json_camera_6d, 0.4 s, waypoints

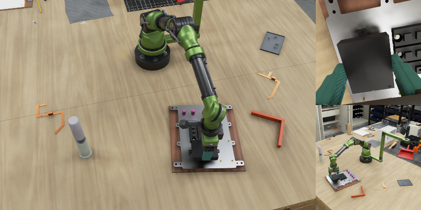R 170 153 1096, 0 60 80, -2 -80 60, 71. Camera 1033, 0 -61 -79
{"arm": {"position": [0.170, 0.153, 1.096], "rotation": [-1.000, 0.017, -0.018, -0.024, -0.797, 0.603], "gripper": 0.071}}

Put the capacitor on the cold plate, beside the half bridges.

{"arm": {"position": [0.169, 0.154, 1.097], "rotation": [-1.000, 0.015, -0.015, -0.021, -0.797, 0.603], "gripper": 0.061}}
